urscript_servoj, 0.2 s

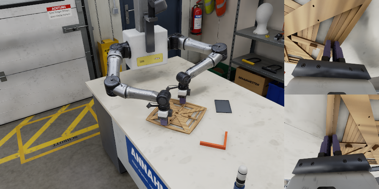R joints 75 24 -84 77 -103 87 1, 607 -117 26, 0 0 -100, -79 62 0, 10. L joints 90 30 -109 113 83 -73 -44, 441 95 27, 0 0 -100, -79 61 0, 10. Torso joints 212. Base. Camera 1651 -568 896, -82 26 -51, 33 94 -6
servoj([1.3166, 0.4133, -1.4656, 1.3355, -1.7991, 1.5199, 0.0096]) # right
rq_move(228) # right
servoj([1.5775, 0.5310, -1.9061, 1.9767, 1.4415, -1.2659, -0.7672]) # left
rq_move(228) # left
set_torso([0.212])
set_base([0.000, 0.000, 0.0000])

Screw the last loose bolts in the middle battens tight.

servoj([1.3184, 0.4139, -1.4736, 1.3315, -1.7956, 1.5123, -0.1067]) # right
rq_move(239) # right
servoj([1.5777, 0.5246, -1.9115, 1.9678, 1.4426, -1.2599, -0.6560]) # left
rq_move(239) # left
set_torso([0.214])
set_base([0.000, 0.000, -0.0001])
